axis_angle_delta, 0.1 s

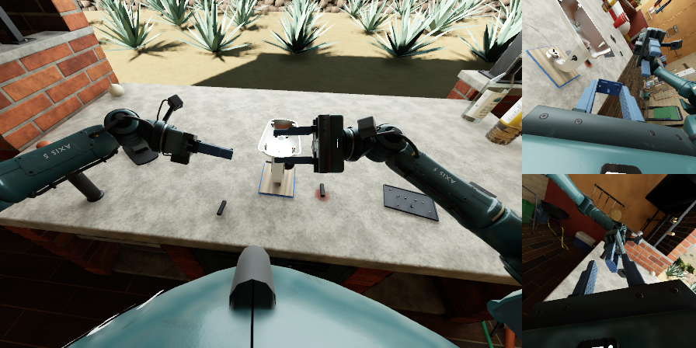R 419 -49 275, 0 100 -1, 70 1 71, 44. L 462 68 222, 0 -94 -35, -78 -22 58, 40. Base. Camera 109 -2 525, 68 -2 -73, -3 -100 0

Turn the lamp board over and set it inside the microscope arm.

right position: 0.1 0.0 0.0; rotation: 0.68 0.51 0.52 0.6
left position: -2.4 -3.1 3.0; rotation: -0.95 0.31 0.07 12.0; gripper: 3.4
base: 0.0 0.0 0.0
